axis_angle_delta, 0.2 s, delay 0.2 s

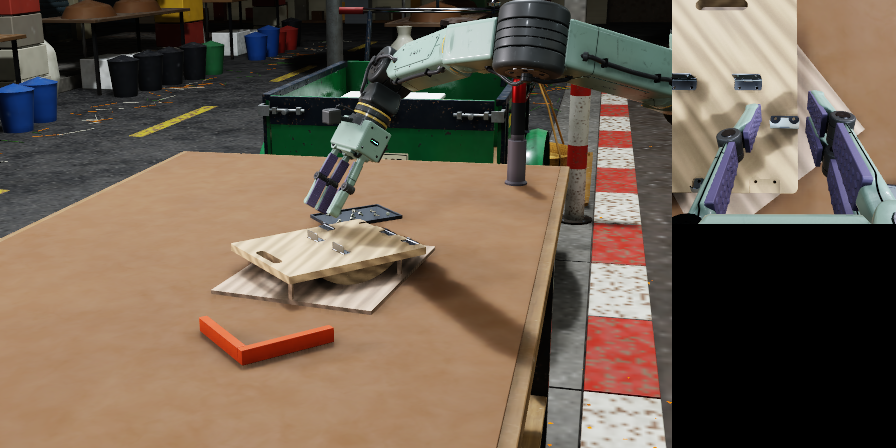R 814 82 86, 37 42 -83, 74 -67 -1, 43. Base. Camera 386 1511 483, 27 -92 -28, -96 -27 -2

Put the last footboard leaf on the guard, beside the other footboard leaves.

position: 0.6 0.7 -0.4; rotation: -0.75 0.66 -0.01 31.1
